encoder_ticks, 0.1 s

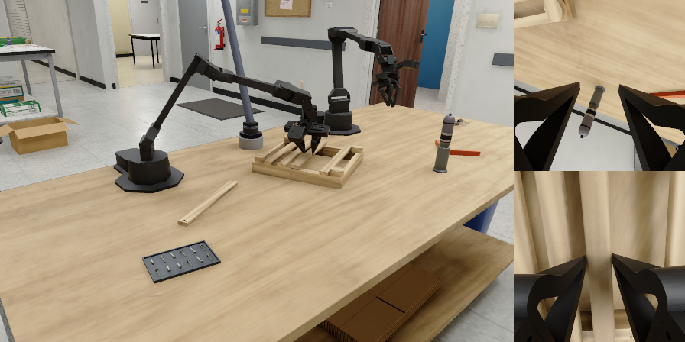R joints 58 34 72 13 65 120, 313 5 60, -9 24 -97, 92 39 1, 28. L joints 21 -14 114 0 55 -145, 404 339 200, 40 -16 -90, -19 95 -25, 46. Camera 1199 -961 512, -71 59 -37, 64 77 0
2703,2437,2871,2196,2789,3415,28,2283,1887,3342,2052,2674,397,46

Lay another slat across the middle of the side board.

2703,2437,2871,2195,2785,3415,18,2283,1887,3342,2052,2674,397,46
